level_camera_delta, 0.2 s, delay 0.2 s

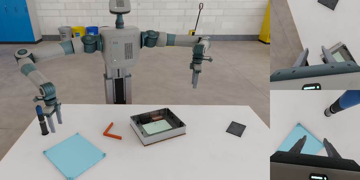R -493 776 1017, 2 100 0, 15 0 99, 78. L 423 637 1317, 0 100 0, -12 0 -99, 60. Base. Camera 896, 0 46 89, 100 1 0

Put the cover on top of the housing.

R552500471499490500500 L500500500500500500500 B501499460
